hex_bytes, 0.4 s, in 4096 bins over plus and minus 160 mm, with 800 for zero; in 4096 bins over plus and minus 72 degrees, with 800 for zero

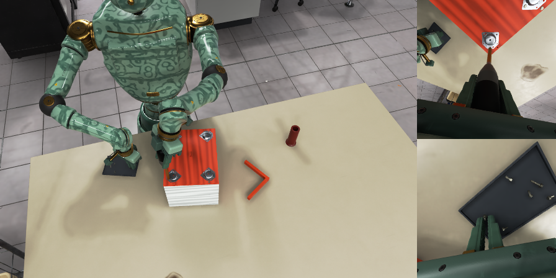R -357 1204 713, 0 100 0, -85 0 52, 8. L -165 882 542, -26 95 -17, 55 0 -83, 36. Base. Camera 1219, -1 82 58, 100 2 0

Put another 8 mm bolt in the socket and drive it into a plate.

800800800800800800EB781380581E800800800C2F800800800
